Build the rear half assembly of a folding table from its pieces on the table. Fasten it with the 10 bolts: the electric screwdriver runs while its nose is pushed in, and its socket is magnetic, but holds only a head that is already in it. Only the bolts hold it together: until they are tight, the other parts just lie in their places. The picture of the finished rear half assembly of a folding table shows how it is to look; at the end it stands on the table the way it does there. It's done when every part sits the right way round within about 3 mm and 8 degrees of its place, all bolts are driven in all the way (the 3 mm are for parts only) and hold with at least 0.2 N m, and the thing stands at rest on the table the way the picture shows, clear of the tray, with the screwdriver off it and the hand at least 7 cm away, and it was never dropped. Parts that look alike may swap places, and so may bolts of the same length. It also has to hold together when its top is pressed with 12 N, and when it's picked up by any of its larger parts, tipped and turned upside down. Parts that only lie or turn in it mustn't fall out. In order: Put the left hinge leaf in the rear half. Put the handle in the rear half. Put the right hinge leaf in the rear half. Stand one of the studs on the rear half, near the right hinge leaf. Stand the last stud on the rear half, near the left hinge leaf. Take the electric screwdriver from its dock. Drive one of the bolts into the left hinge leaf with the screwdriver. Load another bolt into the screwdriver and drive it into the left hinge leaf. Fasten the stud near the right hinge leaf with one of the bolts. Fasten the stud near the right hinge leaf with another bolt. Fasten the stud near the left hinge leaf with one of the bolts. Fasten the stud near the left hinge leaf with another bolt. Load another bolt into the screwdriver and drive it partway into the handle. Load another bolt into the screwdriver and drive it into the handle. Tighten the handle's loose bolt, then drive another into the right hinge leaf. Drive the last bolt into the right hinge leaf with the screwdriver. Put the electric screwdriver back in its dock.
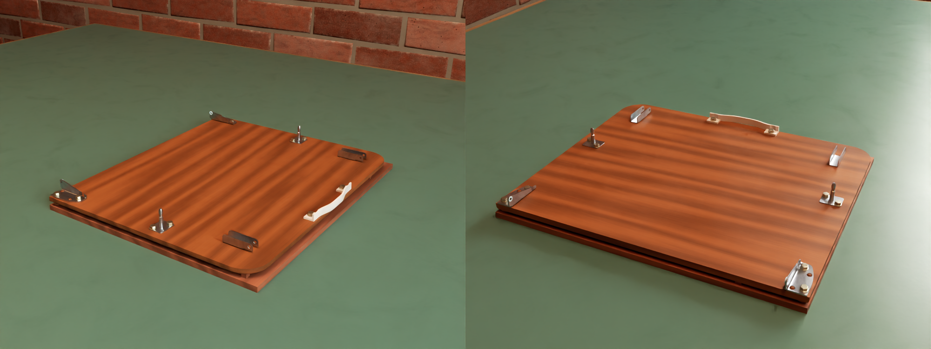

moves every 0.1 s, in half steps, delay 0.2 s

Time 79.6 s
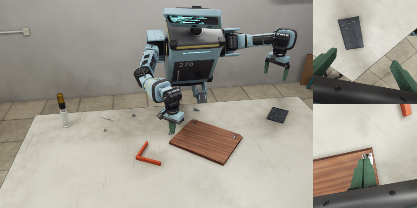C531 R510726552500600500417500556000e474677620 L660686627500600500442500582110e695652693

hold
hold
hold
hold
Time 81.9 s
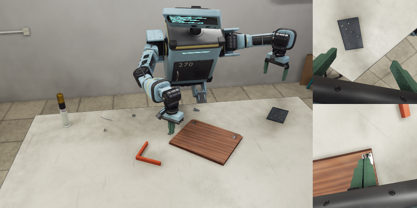C531 R510726552500600500417500556000e474677620 L660686627500600500442500581110e695652693

R508548514
R508554516
R507548512499500498500
R505536507
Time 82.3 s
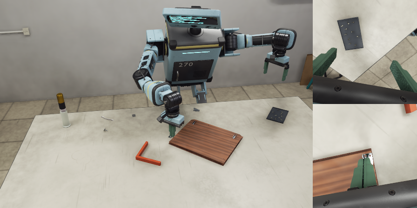C531 R512735555500600500417500556000e473683621 L660686627500600500442500582110e695652693

R503520501
hold
hold
hold
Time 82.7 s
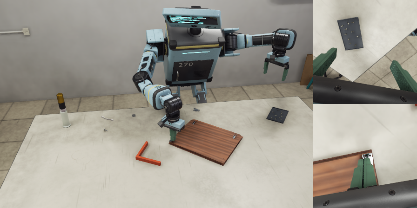C531 R512740555500600500417501556000e472686622 L660686627500600500442500581110e695652693

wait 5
R500502500
R503504501
R504508500
R506508500
R504510500
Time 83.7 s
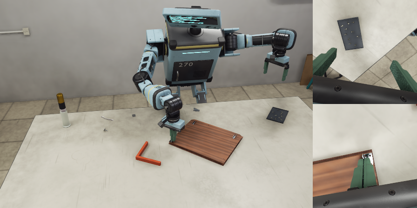C531 R513741555501600500417501556000e473686622 L660686627500600500442500581110e695652693

R504508500
R504510500
hold
hold
hold
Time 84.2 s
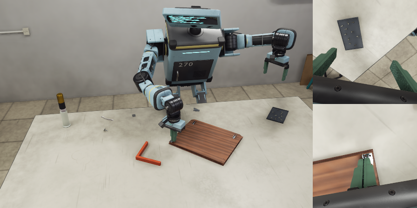C531 R513741555500600499418500557000e473686622 L660686627500600500442500582110e695652693

hold
Re510522505
hold
hold
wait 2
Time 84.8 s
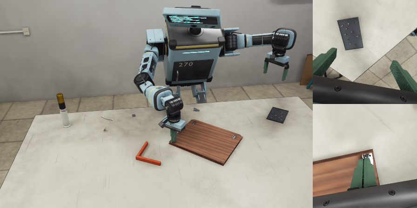C531 R513741555500600499417500556000e474688622 L660686627500600500442500581110e695652693

hold
R504510500501500497514
R504510500501500497509
hold
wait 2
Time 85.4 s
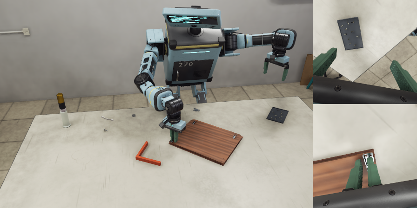C531 R513742556500600500417500556009e475689622 L660686627500600500442500581110e695652693

R500490500
R498474501
R488452507500506500500
R471438520500514500500
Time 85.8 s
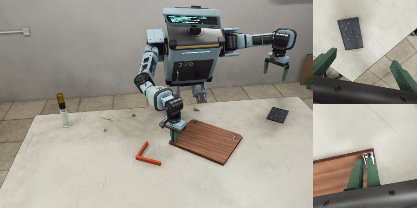C531 R513739556501600500417501556009e474688622 L660686627500600500442500581110e695652693

R446444533500522500500
R425468546500530500505
R415488552502536499500
R413496553502538499500e410510545
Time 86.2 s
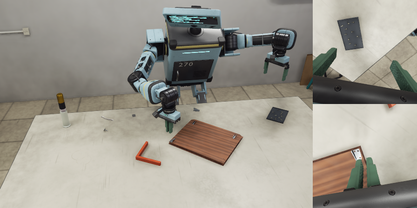C531 R503728562501600499427501569013e460687626 L660686627500600500442500581110e695652693

R411500553502538499497
R407502555502540499500
R410502556502538499500
R413500557501538502500
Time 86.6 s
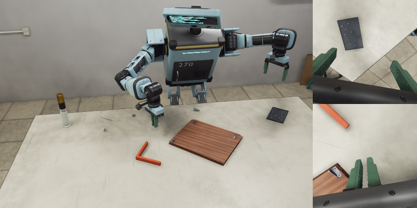C531 R481728576501600499454501589011e441689637 L660686627500600500442500581110e695652693

R413500559501538502500
R413500557502538499500e429480572
R412500555502538499505
R410502556502538499500
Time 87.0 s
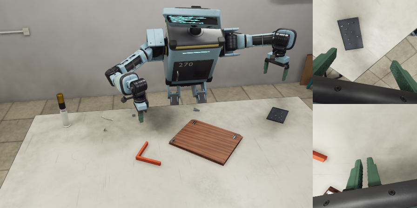C531 R464728587501600499477501597011e425687652 L660686627500600500442500581110e695652693

R410502556500538500497
R409500554500536500500
R411498553500536500500
R416500554502538499500
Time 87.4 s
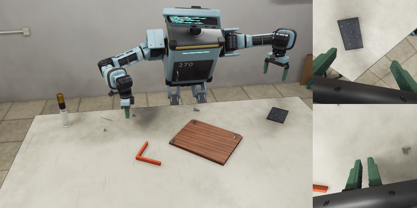C531 R442728600500600499509501600013e413679670 L660686627500600500442500581110e695652693

R416500554502538499500
R411498558500538500500
R415506556500536500505
R424522548500530500500
